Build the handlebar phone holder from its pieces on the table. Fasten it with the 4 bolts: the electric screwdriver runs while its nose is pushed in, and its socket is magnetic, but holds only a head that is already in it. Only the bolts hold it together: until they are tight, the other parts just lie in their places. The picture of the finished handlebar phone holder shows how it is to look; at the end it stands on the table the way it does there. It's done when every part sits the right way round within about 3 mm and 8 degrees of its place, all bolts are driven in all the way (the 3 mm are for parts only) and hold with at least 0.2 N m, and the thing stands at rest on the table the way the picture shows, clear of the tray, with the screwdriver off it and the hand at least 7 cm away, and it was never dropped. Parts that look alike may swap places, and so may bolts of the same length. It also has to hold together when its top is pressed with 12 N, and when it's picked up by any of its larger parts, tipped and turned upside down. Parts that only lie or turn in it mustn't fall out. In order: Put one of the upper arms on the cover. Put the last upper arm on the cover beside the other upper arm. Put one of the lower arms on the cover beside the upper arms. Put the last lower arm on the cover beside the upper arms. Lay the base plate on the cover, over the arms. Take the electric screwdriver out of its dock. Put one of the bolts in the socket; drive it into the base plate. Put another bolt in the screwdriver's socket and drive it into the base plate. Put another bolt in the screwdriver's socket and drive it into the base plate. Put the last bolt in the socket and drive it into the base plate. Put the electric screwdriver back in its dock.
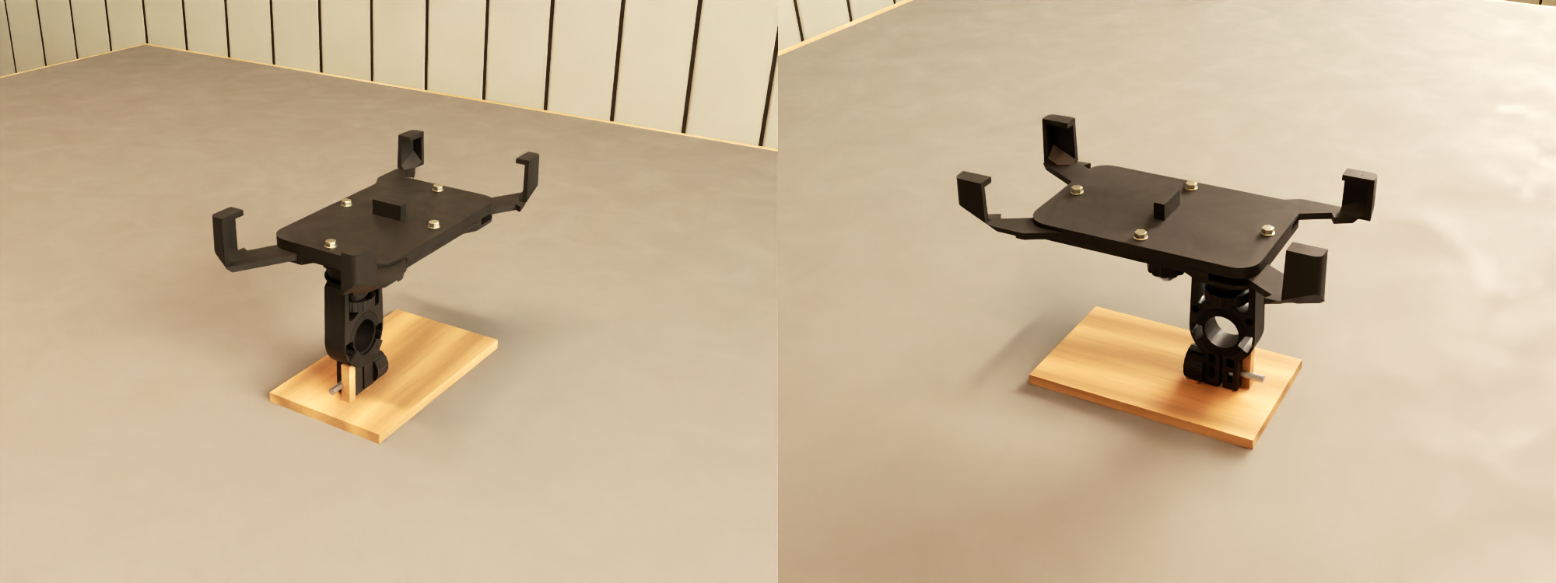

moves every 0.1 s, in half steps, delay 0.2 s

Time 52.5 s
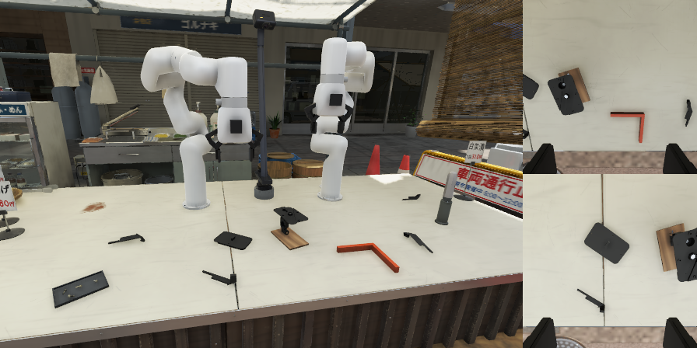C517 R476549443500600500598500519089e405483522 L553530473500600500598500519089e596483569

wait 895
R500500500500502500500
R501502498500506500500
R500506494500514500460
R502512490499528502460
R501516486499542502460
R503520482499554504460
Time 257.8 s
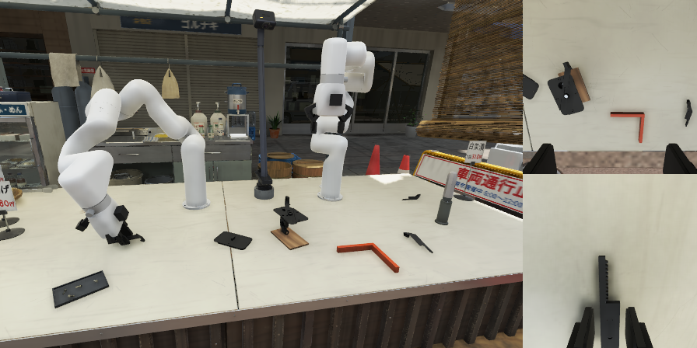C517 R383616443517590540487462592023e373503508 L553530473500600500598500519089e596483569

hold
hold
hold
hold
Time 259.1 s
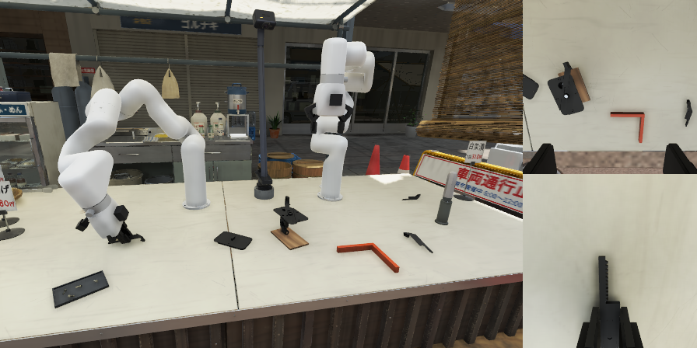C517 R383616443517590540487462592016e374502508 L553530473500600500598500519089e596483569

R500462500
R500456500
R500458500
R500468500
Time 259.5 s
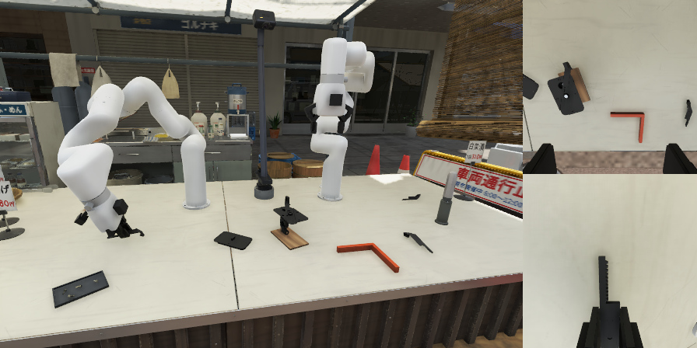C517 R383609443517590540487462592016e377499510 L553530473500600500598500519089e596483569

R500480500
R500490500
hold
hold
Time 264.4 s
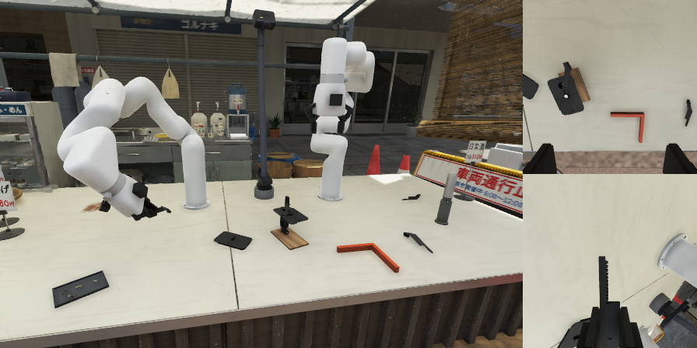C517 R412589443534570562482440578016e378502499 L553530473500600500598500519089e596483569

R591456499530502484500
R592454500530502484500 L499498497497498503500
R591456499528504483500 L496496494494494509460
R591456499528504483500 L492494488489490517460
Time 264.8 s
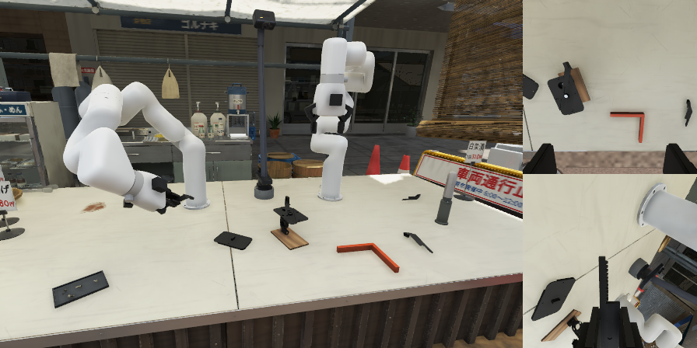C517 R432579442542552574475428565016e379508489 L553530473499600499598501519089e596483570

R592456500528502483500 L488492480484484524460
R595454499529502481500 L483488472476478534460
R593456498528502483500 L479488466473474541460
R591456499528504483500 L478484463473472547460
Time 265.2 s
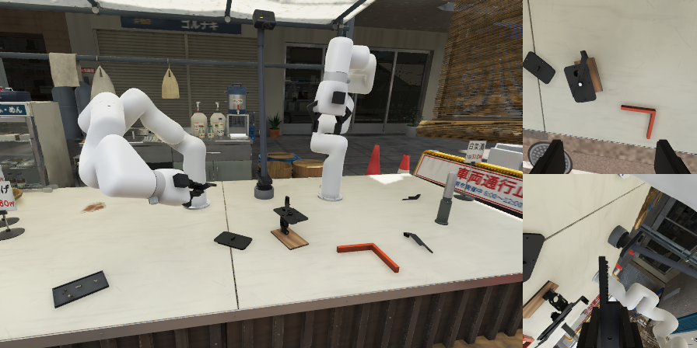C517 R451570442548531582467420549016e381514480 L550528469483598487594520529068e599485575

R593454498530504484500 L476484463472472554500
R591456497530504484500 L474482462474472556500
R589454497528502483500 L476484463475474557500
R589454498528502483500 L475482464477478558500
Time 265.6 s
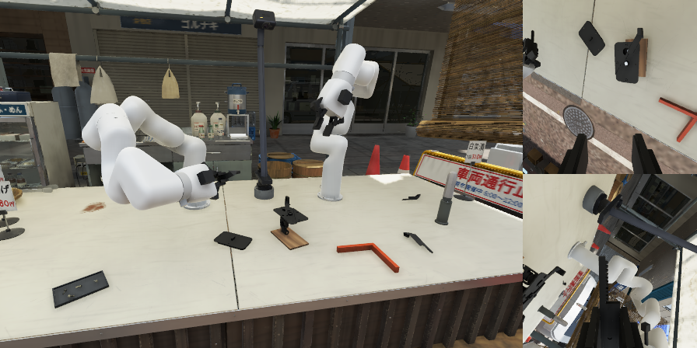C517 R470560442552508585458415533016e386521471 L545525461456582464573556539031e606489583

R589452498528502483500 L478484463478478556500
R591454499528502483500 L475490464483482549500
R591454497527502485500 L475498466486488540500
R591456497529502486500 L475506466491492529500
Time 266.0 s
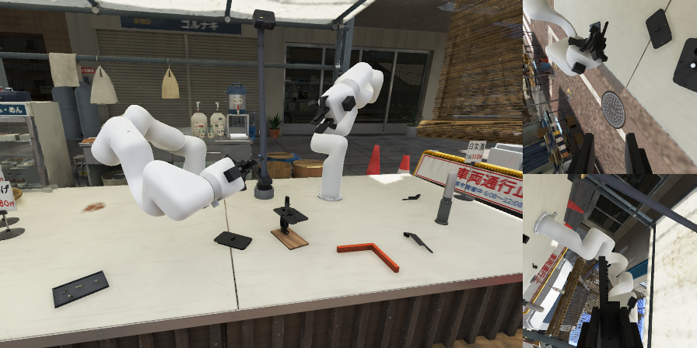C517 R489550441551484584448416516016e392528464 L540522454436555446540584538028e614492583

R587456498527502485500e540526475 L471512469493494517500
R572464498524502488500 L472514474496496509500
R558470499519502490500 L476514480
R540480496514504493500 L486508486
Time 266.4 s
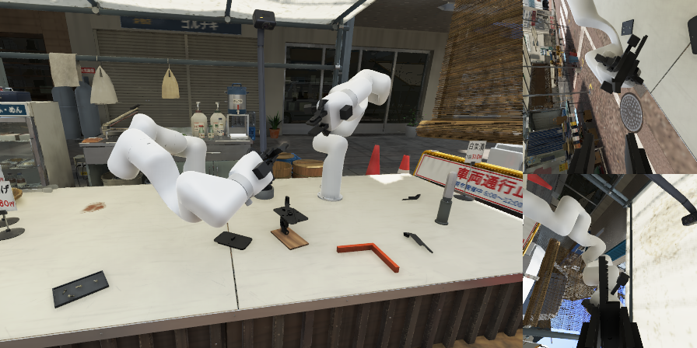C517 R507541441548463579440420500016e401535458 L534524447431543441526590535028e620491572

R526484500509502495500 L490506492
R513492499 L495502496
hold
hold
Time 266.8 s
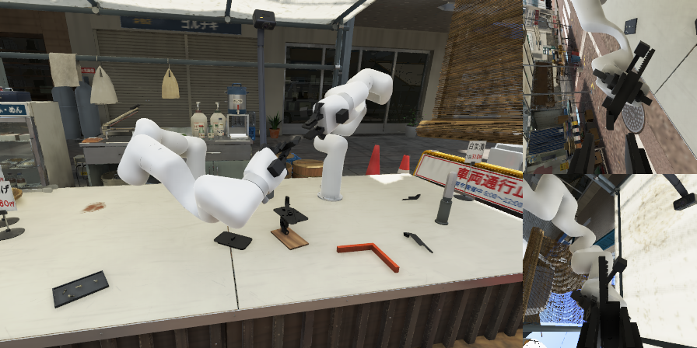C517 R514538441548456576437423495016e404537457 L532525445431542441525590535028e619490568

hold
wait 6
L497500497
L492502493
L487508489501500498500
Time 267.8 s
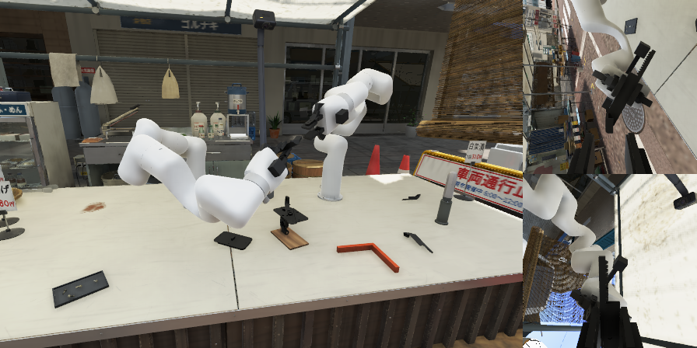C517 R514538441548456576437423495016e404537457 L532525445431542441525590535028e619490567

L484512487
L481514484
L481512482
L482512484
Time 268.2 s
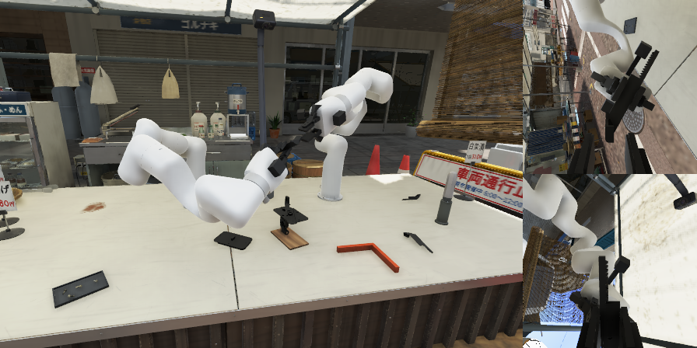C517 R514538441548456576437423495016e404537457 L528527442431543441526590535028e618489562

L485508488
L490506492
L493502495
hold
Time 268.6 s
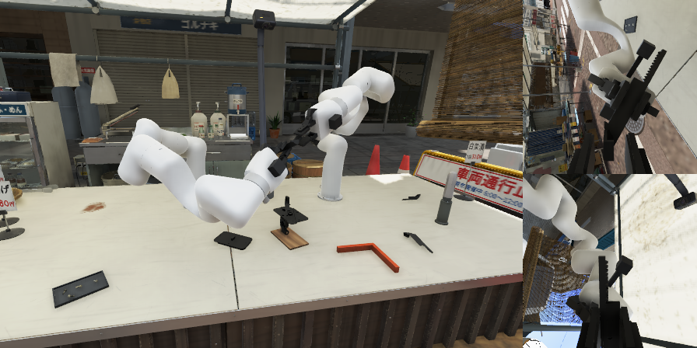C517 R514538441548456576437423495016e404537457 L525529439431543441526590535028e617488557

hold
hold
L500500500500500500472
hold
hold
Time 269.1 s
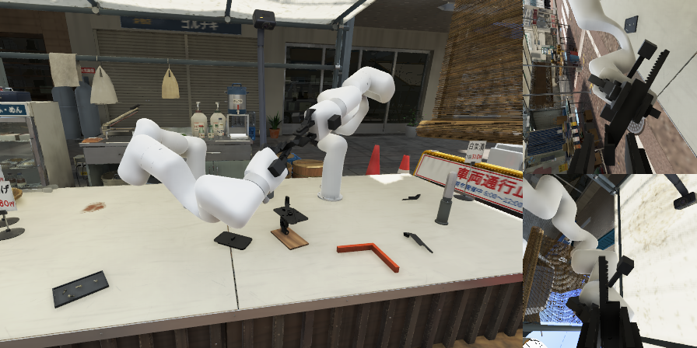C517 R514538441548456576437423495016e404537457 L525529439432543441526590535028e616488556

hold
hold
hold
hold
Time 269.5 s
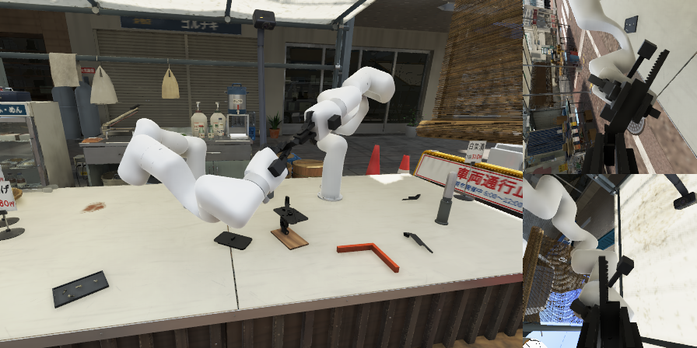C517 R514538441548456576437423495016e404537457 L525529439432543441526590535009e617488556

hold
hold
hold
hold
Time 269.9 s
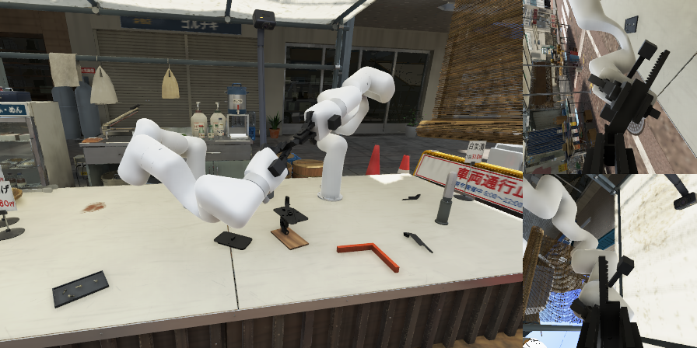C517 R514538441548456576437423496016e404537457 L525529439432543441525590536009e616488556

hold
hold
R500500500500500500517
hold
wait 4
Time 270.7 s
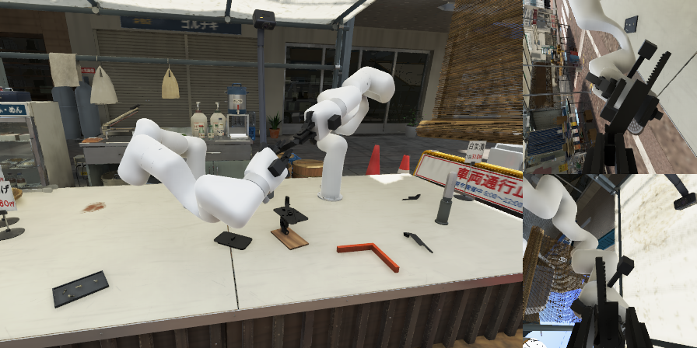C517 R514538441548456576437423496033e404537457 L525529439432543441526590535008e616488556

hold
hold
hold
hold
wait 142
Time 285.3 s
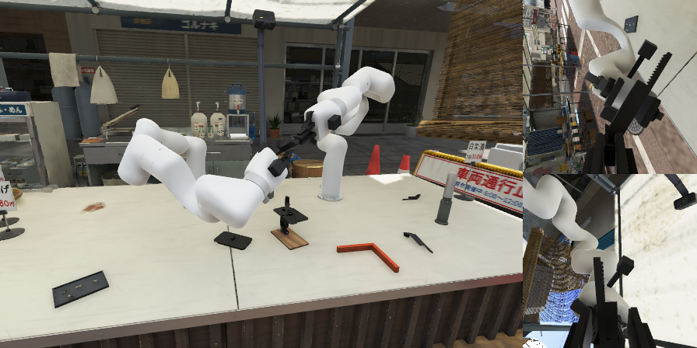C517 R514538441548456576437423496033e404537457 L525529439432543441526590535008e616488556

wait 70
R497502497
R495504491
R490510483
R484514476
R478518468
R477518465
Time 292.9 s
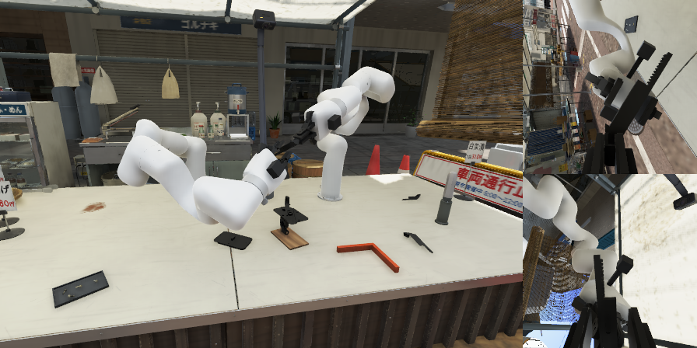C517 R512539439548456576437423496033e404539456 L525529439432543441526590535008e616488556

R483518472
R490512483
R495504490
hold
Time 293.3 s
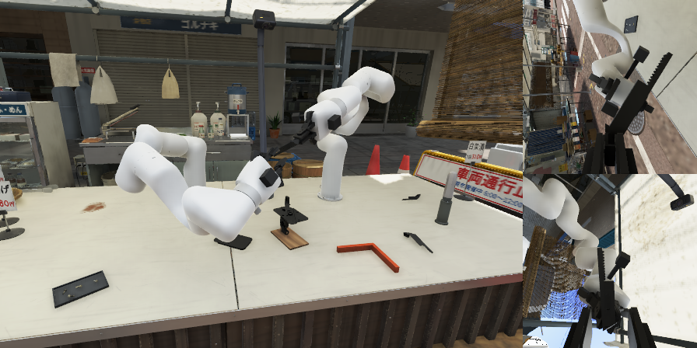C517 R508543432548456576437423496033e405543455 L525529439432543441526590535008e616488556

hold
hold
hold
hold
R497498501
